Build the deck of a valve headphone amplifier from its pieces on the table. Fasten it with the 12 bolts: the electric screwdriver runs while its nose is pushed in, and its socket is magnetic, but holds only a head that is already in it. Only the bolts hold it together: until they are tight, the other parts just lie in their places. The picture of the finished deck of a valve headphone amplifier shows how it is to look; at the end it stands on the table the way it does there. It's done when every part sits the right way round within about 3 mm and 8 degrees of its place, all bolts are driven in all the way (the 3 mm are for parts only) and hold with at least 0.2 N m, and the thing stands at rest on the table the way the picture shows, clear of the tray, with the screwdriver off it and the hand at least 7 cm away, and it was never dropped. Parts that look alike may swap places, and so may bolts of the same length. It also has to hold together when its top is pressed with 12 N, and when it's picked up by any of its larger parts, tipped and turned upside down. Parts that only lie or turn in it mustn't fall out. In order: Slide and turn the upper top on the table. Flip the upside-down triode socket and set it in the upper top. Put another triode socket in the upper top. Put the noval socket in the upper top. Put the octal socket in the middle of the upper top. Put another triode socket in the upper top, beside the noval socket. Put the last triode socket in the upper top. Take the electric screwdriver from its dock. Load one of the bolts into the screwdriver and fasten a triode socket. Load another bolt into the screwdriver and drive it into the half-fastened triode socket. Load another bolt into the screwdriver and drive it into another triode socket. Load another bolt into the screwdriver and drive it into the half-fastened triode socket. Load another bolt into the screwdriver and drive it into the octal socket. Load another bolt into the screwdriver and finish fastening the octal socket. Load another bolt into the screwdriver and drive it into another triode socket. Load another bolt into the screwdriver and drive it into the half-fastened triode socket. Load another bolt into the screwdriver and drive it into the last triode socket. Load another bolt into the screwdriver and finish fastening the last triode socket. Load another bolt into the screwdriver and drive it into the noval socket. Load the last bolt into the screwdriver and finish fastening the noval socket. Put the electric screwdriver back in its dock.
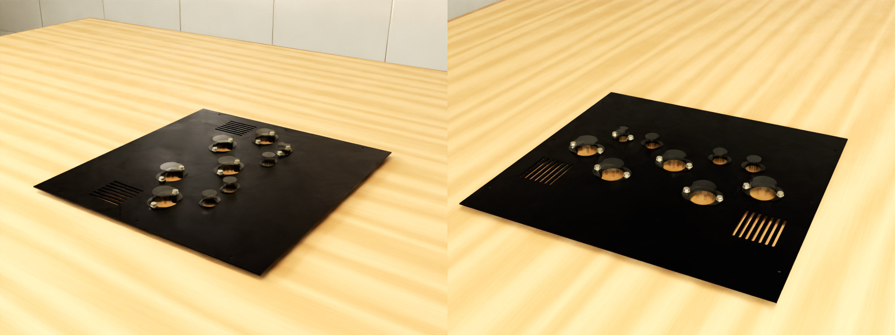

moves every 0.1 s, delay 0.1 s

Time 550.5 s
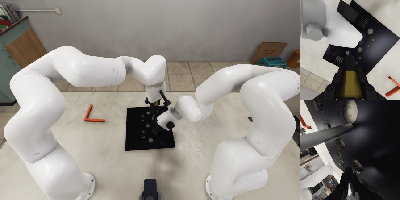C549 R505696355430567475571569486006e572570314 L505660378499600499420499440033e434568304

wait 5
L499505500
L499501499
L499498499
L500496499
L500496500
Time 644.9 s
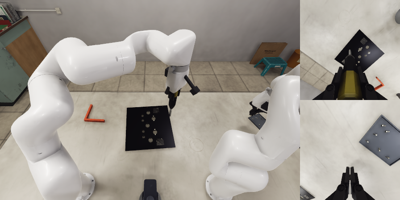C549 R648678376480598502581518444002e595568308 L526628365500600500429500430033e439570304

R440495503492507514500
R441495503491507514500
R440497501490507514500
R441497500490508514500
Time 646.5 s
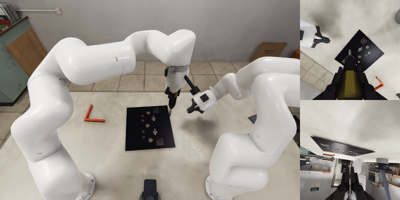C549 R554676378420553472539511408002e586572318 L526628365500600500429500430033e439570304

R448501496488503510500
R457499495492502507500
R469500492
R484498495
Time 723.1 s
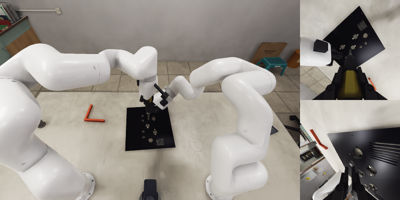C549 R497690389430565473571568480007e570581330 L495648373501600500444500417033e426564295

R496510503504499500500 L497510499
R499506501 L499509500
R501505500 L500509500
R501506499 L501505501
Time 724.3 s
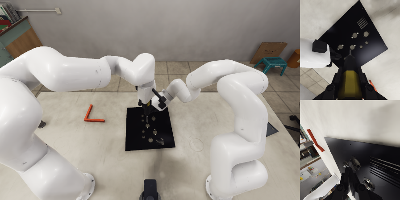C549 R496696390430567475571569485006e568584333 L493654373500600500444500417033e426564295

hold
hold
hold
hold
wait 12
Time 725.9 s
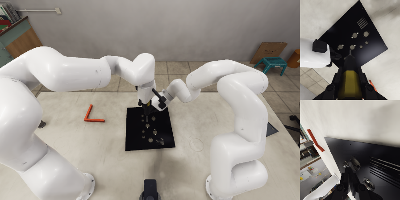C549 R496696390430566475571569485006e568584333 L493654373500600500444500417033e426564295

hold
hold
hold
hold
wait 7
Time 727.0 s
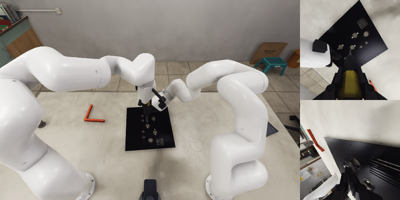C549 R496696390430566475571569485006e568584333 L493654373500600500444500417033e426564295

hold
hold
hold
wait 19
L501501500
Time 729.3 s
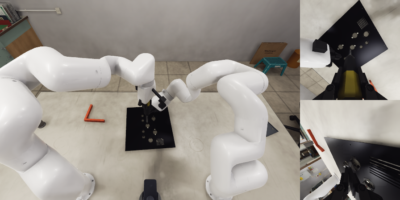C549 R496696390430566475571569485006e568584333 L493654373500600500444500417033e426564295

L501504500
L501505499
hold
hold
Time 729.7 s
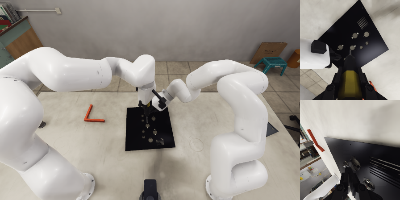C549 R496696390430566475571569485006e568584333 L494656373500600500444500417033e426565296

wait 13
L500500500
L500501500
L500502500
hold
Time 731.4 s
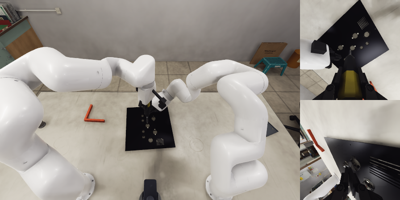C549 R496696391430566475571569485006e568584333 L494656373500600500444500417033e426565296

L500499500
hold
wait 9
L500501500
L500503500
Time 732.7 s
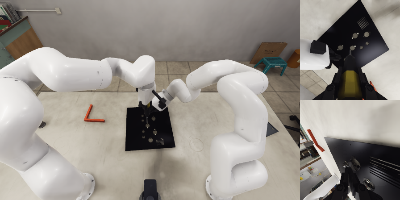C549 R496696391430566475571569485006e568584333 L494657373500600500444500417033e426565296

hold
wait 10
L500500500
L500502500
L500504500
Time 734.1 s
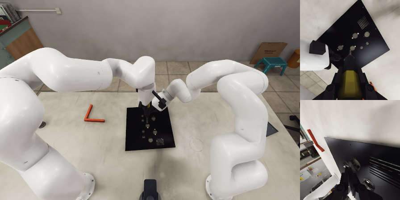C549 R496696391430566475571569485006e568584333 L494658373500600500444500417033e426565296

L500505500
L500505500
L500505500
L499505499
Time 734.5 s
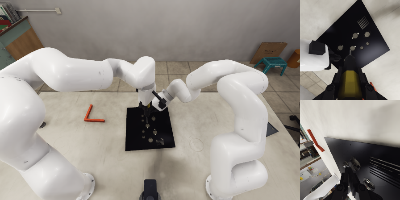C549 R496696391430566475571569485006e568584333 L494658373500600500444500417033e427565297

L499505499
hold
L500506500
hold
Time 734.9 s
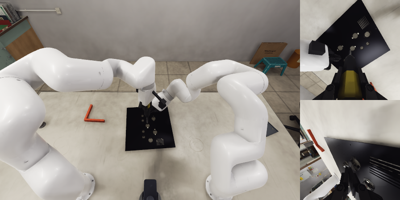C549 R496696391430566475571569485006e568584333 L494659373500600500444500417033e427565297

hold
L499505499
hold
L499506499
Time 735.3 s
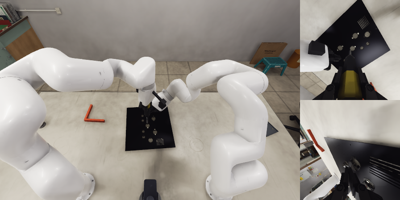C549 R496696391430566475571569485006e568584333 L494659373500600500444500417033e427565297

hold
hold
hold
hold
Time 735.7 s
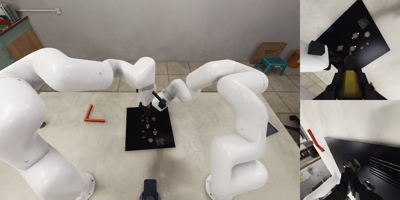C549 R496696391430566475571569485006e568584333 L494659373500600500444500417033e427565297

L499506499
hold
hold
hold
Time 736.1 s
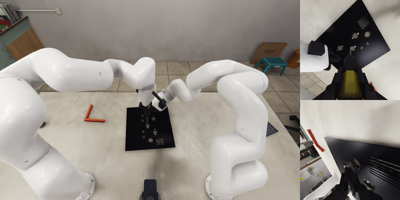C549 R496696391430566475571569485006e568584333 L494659373500600500444500417033e427565297

L500506499
hold
hold
L499506499
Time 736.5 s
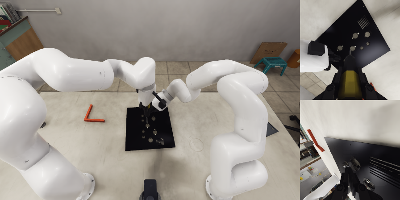C549 R496696391430566475571569485006e568584333 L494659373500600500444500417033e427565297

hold
hold
hold
hold
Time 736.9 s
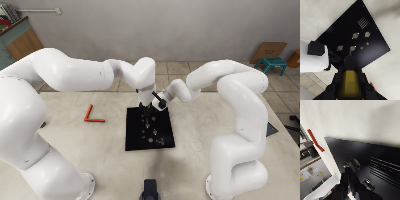C549 R496696391430566475571569485006e568584333 L494659373500600500444500417033e427565297

hold
hold
L499506499
hold
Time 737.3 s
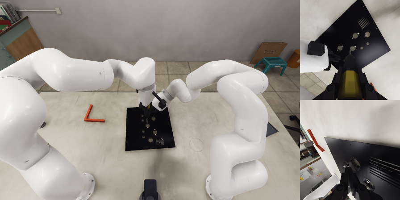C549 R496696391430566475571569485006e568584333 L494659373500600500444500417033e427565297

hold
hold
hold
hold
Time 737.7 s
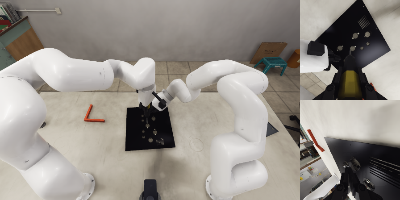C549 R496696391430566475571569485006e568584333 L494660373500600500444500417033e427565297

L499506499
hold
hold
L499506499
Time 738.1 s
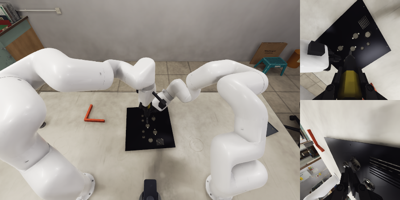C549 R496696391430566475571569485006e568584333 L494660373500600500444500417033e427565297

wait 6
L499504499
L499501499
L499497499
L499495499
L499496499
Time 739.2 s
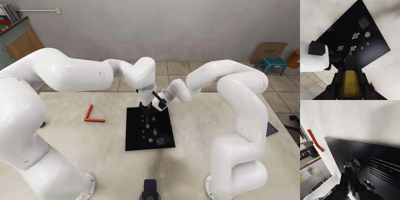C549 R496696391430566475571569485006e568584333 L494659373500600500444500417033e427565297

L499496500
hold
L500496500
hold
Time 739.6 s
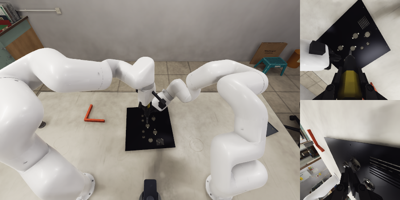C549 R496696391430566475571569485006e568584333 L494658373501600500444501417033e426565296

hold
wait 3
L500499500499500500500
hold
hold
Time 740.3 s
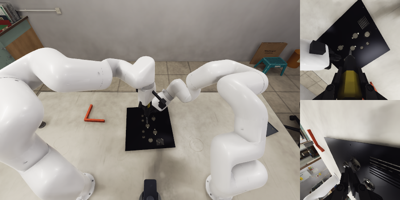C549 R496696391430566475571569485006e568584333 L494658373500600500444501417033e426565296

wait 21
R499503499 L500495499
R499496500 L499489499
R502490500500499499500 L502484499
R509483500501499499500 L506484500499501500500
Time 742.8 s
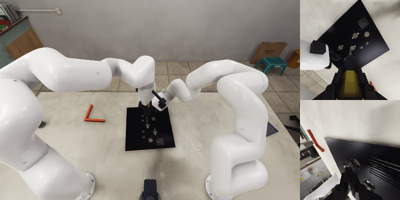C549 R496695391430567475571569485005e568584333 L493656373501600500444501417033e426564295

R524481500504497498500 L512485499
R540482499506496497500 L518486496500502500500
R551485499507494497500 L521486495500503500500
R556488497507494496500 L520485496500503500500
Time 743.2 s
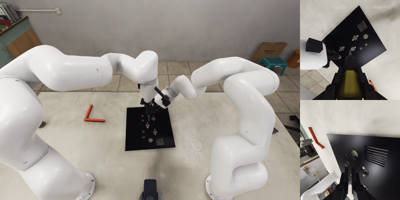C549 R505689390432570476573568491007e571578327 L498651372501600499443500418033e427565296

R559494496507493495500 L517486496500503500500
R557495497507493496500 L516485495501503500500
R557499497507494496500 L514486496501503500500
R558501497507495495500 L514487497500503500500
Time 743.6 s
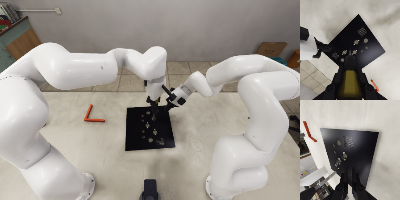C549 R528685389439576478577564505007e577573320 L505645370500600500439500421033e429565297

R555501495506494495500 L514488497500504500500
R553500495506494495500 L515489497500504500500
R556500496506495495500 L515488497500504500500
R556501499506495495500 L515488498500503500500
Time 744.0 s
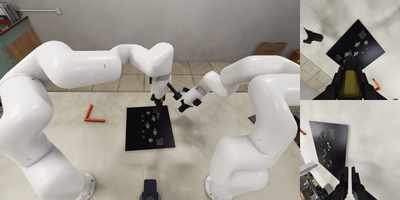C549 R551685387445581481580558516007e581570315 L511640369500600500435500424033e431566299

R557503498506495495500 L517487497500503500500e505503509
R559504498506495495500 L520485495500503500500
R559504498506495495500 L521485494500503500500
R557505499506495495500 L522483496500503500500
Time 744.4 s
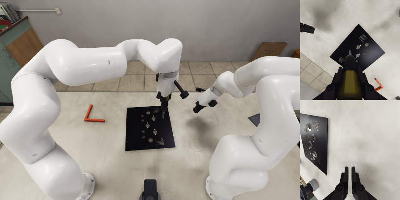C549 R574686387452586485582550527007e585569312 L518636367500600500432500427033e434567302

R558504498507495495500 L519487496500502500500
R559504496507495494500 L514489497500502500500
R560503495507496494500 L507492499
R556501497507495494500
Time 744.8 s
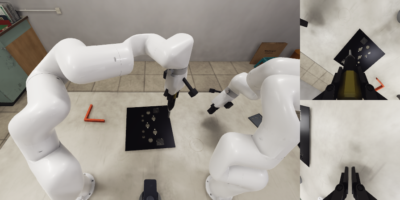C549 R598688386459591491583542537007e589569312 L525631366500600500429500429033e438570305

R555500498507495494500 L501498499
R557498498507495494500
R558498497507495494500
R559497498507495494500 L500499500
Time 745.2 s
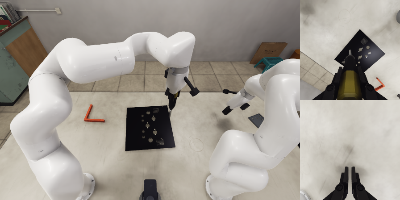C549 R621688385466594497583531546007e593570312 L526630365500600500429500430033e438570305

R557496498507495494500
R559496495507496493500
R558496495507496493500
R558497497507495493500
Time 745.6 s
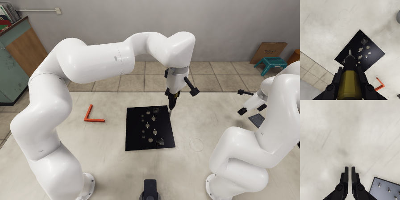C549 R645687383474597505581519555007e598572314 L526630365500600500429500430033e438570305

R555500496507495493500 L500499500
R554501495507496493500
R545503495505497494500
R532508497503498496500
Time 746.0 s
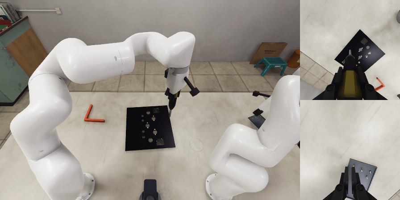C549 R668686382483598513579506561007e605575316 L526630365500600500429500430033e438570305

R516509500502498498500
R507505500
R502500500501500499500
hold
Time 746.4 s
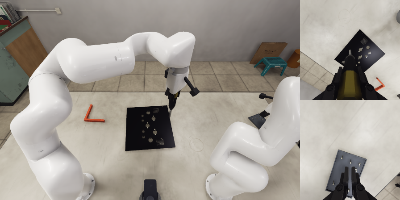C549 R677689381486598515577501564007e609578317 L526630365500600500429500430033e438570305

hold
R500499500
hold
hold
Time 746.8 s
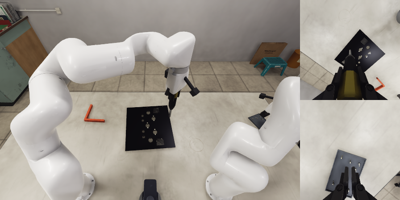C549 R677689381487598516577500564007e609578317 L526630365500600500429500430033e438570305

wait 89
R500500500500500500503
R497504504500500500503
R493510511500500500493
R489515515e499507512
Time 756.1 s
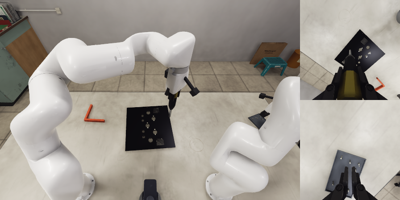C549 R676689382487598516577500563010e609578317 L526630365500600500429500430033e438570305

R490516514
R495514508
R498514503
R498509501
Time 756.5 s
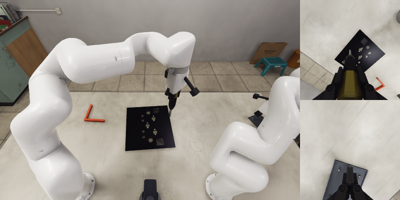C549 R673696386486598516577501563000e609581322 L526630365500600500429500430033e438570305

R500504500
hold
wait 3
R500501499
R500503499
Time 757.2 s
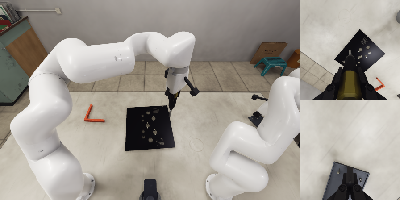C549 R673697387487598516577500564000e610581322 L526630365500600500429500429033e438570305

R500505499
R500504499
hold
hold
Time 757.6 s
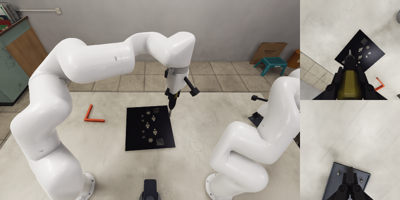C549 R673699386487598516577500563000e610582323 L526630365500600500429500430033e438570305

hold
hold
hold
R502500497
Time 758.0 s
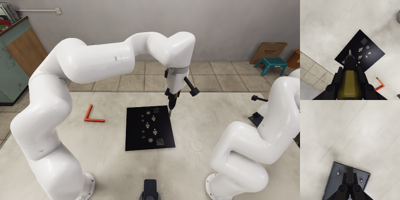C549 R673699386487598516577500563000e610582323 L526630365500600500429500430033e438570305

R506500492
R509500490
R506500493
hold
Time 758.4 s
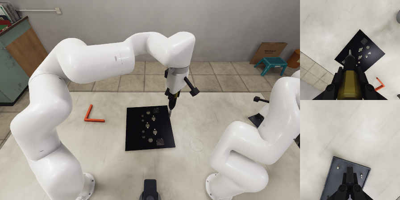C549 R675699383487598516577500563000e611582322 L526630365500600500429500429033e438570305

hold
R500500500
hold
hold
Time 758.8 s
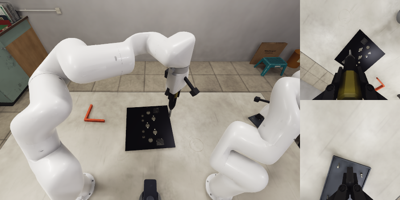C549 R675699383487598516577500563000e611582322 L526630365500600500429500430033e438570305

R499496500
R500490499500500500514
R505483495501500501507
R510481490502500501509
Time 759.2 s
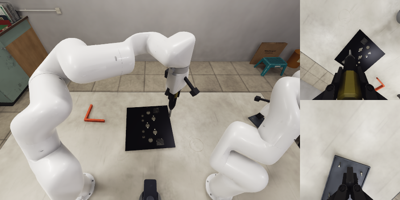C549 R675696383486598516577500564000e610581321 L526630365500600500429500430033e438570305

R511482488502500501500
R507485491
R504491494501500502500
hold
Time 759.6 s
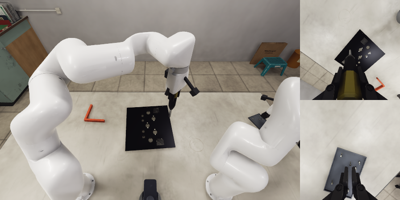C549 R679689379485597518577500564008e610578317 L526630365500600500429500429033e438570305

hold
hold
hold
hold
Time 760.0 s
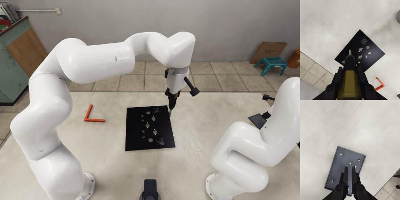C549 R679689378484597519577500564008e611578317 L526630365500600500429500430033e438570305

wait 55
R499502502
R496506507
R492512512
R490515514500501500500
R492516511
